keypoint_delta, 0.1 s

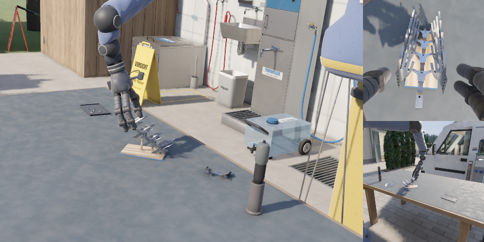R -124 534 1549, 37 93 -5, -18 2 -98, 104, tips 0 -64 177, 15 62 178, -15 62 178. Base. Camera 657, 3 32 95, 100 -8 0

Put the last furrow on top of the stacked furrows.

R498476501500501504498501495t500500500i500500500m500500500 B500500500
